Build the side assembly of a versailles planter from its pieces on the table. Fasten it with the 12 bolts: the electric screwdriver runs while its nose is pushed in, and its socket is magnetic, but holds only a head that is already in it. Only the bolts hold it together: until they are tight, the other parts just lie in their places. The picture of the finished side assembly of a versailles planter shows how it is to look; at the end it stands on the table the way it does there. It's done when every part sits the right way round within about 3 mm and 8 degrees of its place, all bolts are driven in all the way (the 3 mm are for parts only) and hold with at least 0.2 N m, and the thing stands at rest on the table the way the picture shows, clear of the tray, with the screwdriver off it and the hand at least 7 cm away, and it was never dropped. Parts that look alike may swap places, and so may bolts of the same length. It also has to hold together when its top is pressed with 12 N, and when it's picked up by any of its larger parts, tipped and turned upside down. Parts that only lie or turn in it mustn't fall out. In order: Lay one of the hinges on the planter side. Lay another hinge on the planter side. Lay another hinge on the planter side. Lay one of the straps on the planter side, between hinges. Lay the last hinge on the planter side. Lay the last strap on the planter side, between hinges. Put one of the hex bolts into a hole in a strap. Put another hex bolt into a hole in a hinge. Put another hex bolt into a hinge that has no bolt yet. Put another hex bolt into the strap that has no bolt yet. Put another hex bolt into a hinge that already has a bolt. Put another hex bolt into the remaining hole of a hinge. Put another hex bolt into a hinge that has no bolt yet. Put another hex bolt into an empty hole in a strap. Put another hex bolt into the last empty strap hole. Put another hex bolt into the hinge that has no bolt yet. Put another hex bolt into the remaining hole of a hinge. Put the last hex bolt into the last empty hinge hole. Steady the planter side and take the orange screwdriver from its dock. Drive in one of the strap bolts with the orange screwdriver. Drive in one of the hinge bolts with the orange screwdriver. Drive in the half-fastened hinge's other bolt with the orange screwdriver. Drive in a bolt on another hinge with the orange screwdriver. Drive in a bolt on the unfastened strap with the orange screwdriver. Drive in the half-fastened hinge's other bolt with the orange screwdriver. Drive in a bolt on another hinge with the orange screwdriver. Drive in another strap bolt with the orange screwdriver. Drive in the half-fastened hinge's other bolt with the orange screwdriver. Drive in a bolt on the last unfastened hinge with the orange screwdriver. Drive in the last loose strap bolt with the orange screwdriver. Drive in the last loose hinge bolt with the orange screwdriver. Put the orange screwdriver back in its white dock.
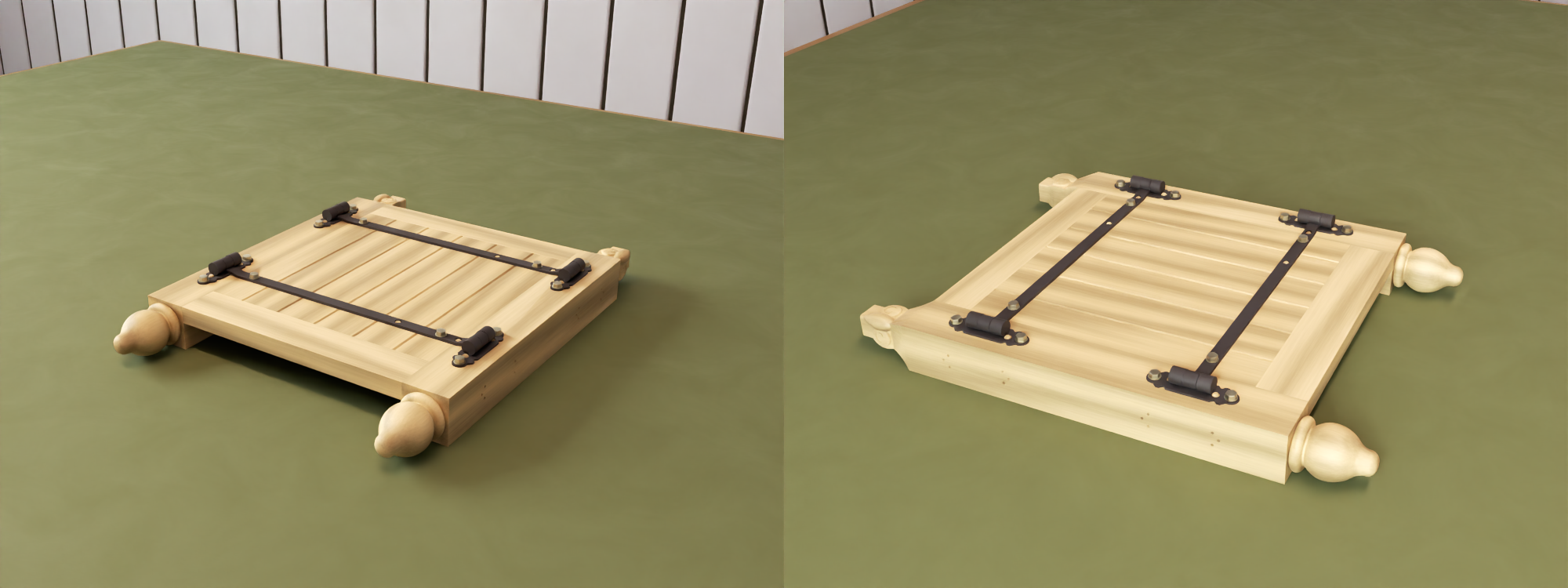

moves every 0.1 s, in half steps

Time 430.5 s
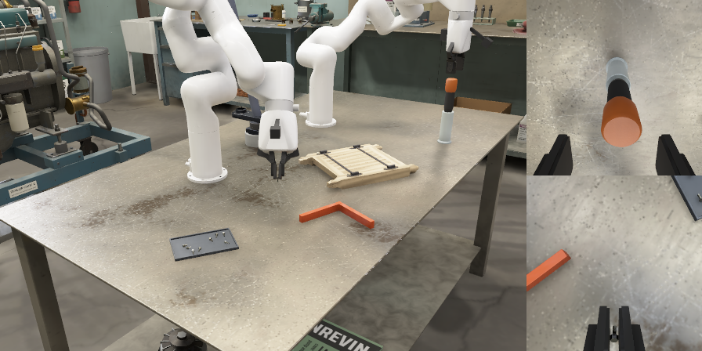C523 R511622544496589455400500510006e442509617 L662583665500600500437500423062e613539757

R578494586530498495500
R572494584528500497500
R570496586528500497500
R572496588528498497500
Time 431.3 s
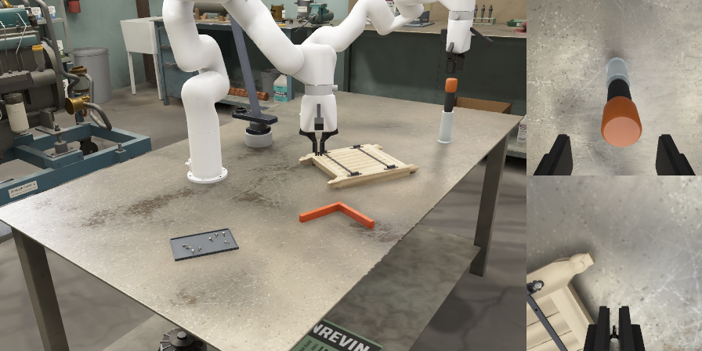C523 R540621581501599490400501509006e450506606 L662583665500600500437500423062e613539757

R570502584520500500500
R572502588518500500500
R570502584516498498500
R566510584516498498500
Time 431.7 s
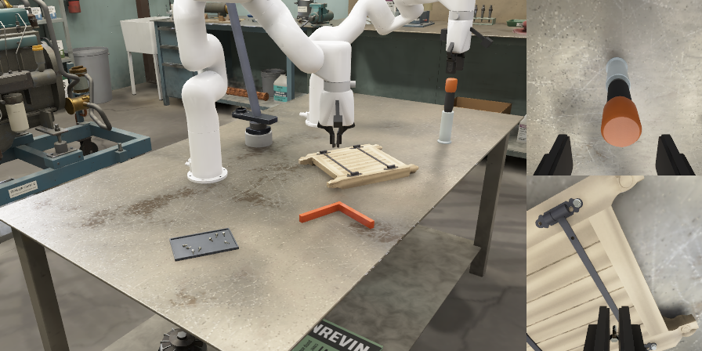C523 R555621599501600502400501508006e462506602 L662583665500600500437500423062e613539757

R568512586512500498500
R570510584508500498500
R570508578
R566514576
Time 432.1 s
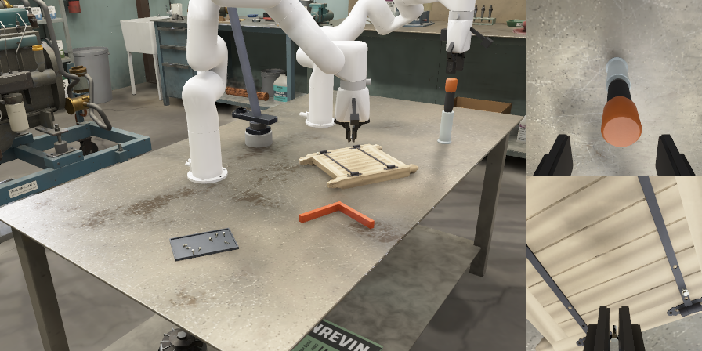C523 R569624616502600507400501508006e476509600 L662583665500600500437500423062e613539757

R556516569502498500500
R543516551
R529516533
R517516524
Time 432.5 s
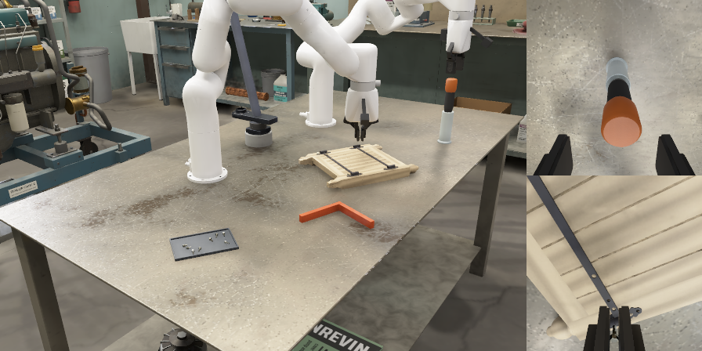C523 R577627626501600508400501507006e487513601 L662583665500600500437500423062e613539757

R512512512
R506512506
R502510502
hold
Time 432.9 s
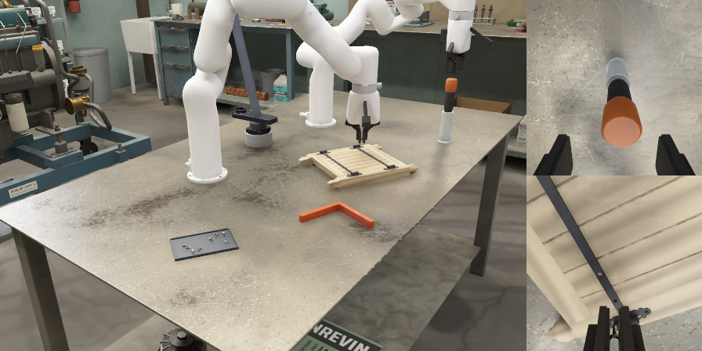C523 R579629628502600508400501507006e489515601 L662583665500600500437500423062e613539757

hold
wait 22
R500502498
R500506496502500500500
R498508494504500500500
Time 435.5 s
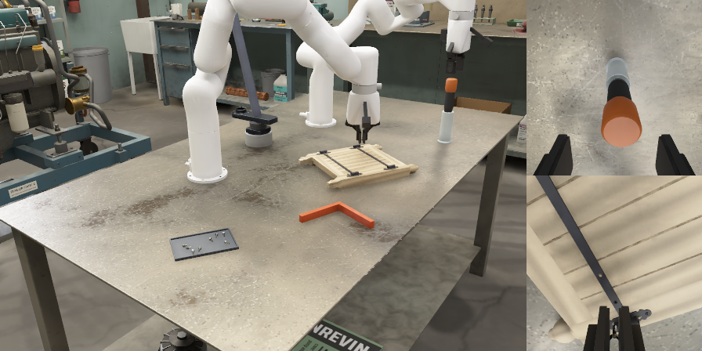C523 R579629628502600508400501507006e490515601 L662583665500600500437500423062e613539757

R498510494
R498508496
R498510494502500500500
R498508494
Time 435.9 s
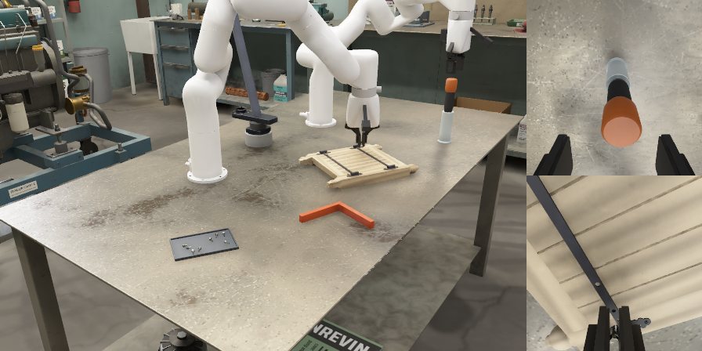C523 R578632626502599510400501507006e490515600 L662583665500600500437500423062e613539757

R498510496
R500508500
R500510498
R500506500
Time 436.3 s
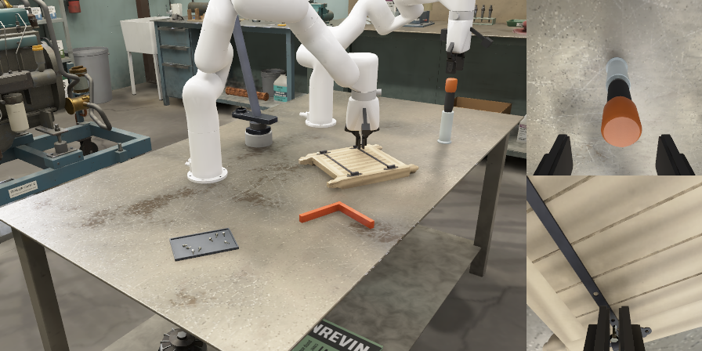C523 R578633626502599511400501507006e491516600 L662583665500600500437500423062e613539757

R498506502
R500504502
R500504500
R502504500
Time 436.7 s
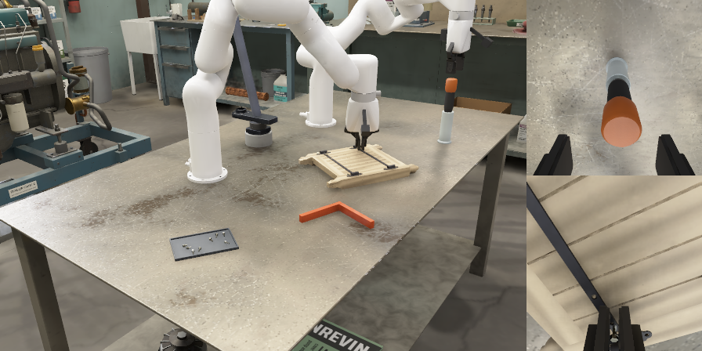C523 R578635626502599511400501507006e491516600 L662583665500600500437500423062e613539757

hold
R500502500
hold
R500502500
hold
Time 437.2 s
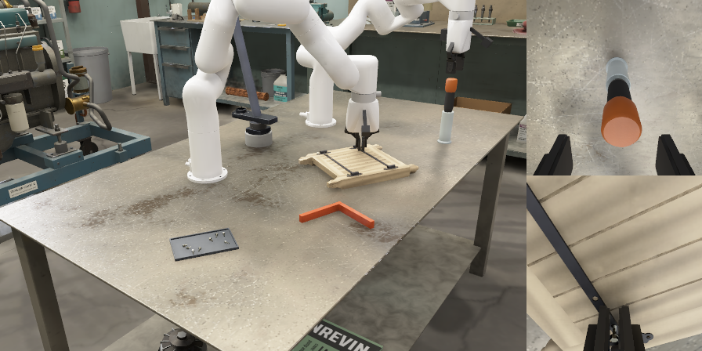C523 R578635626502599511400501507006e492516600 L662583665500600500437500423062e613539757

R500504500
hold
R500506500
R498506500
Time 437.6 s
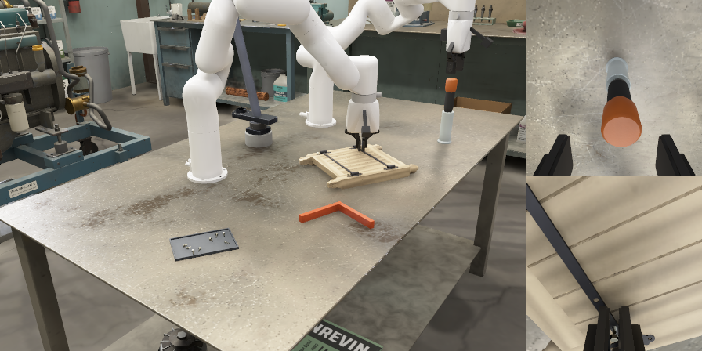C523 R578636626502599511400501507006e492516599 L662583665500600500437500423062e613539757

R498504500
R498504500
R498506500
hold
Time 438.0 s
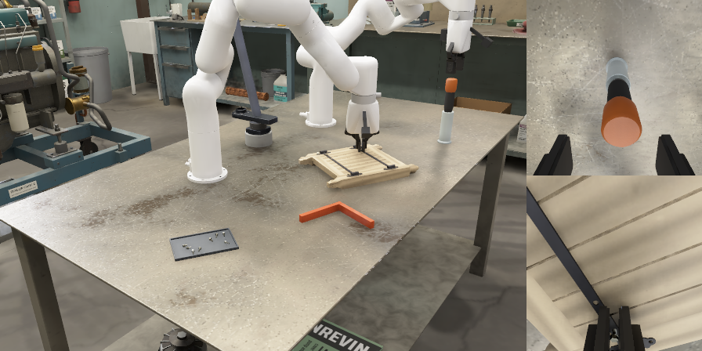C523 R578636626502599510400502507006e492516599 L662583665500600500437500423062e613539757

R498506500
hold
hold
hold
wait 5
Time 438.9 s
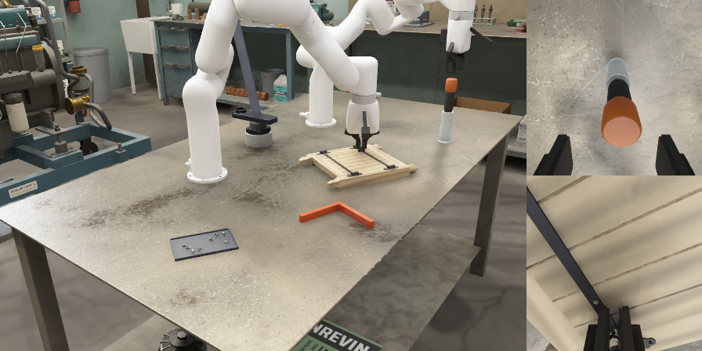C523 R578636626502599510400502507006e492516600 L662583665500600500437500423062e613539757

hold
hold
hold
hold
hold
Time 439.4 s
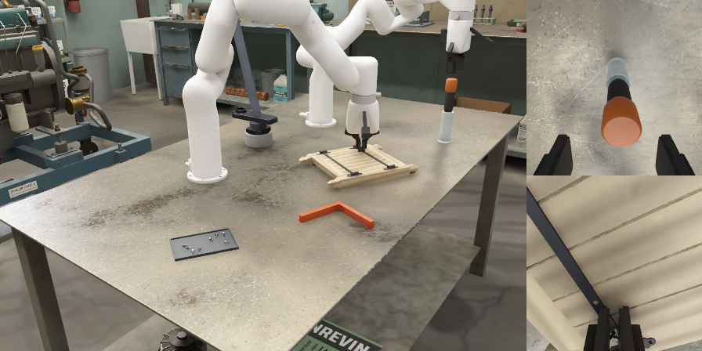C523 R578636626502599510400502507006e492516600 L662583665500600500437500423062e613539757

hold
hold
hold
hold
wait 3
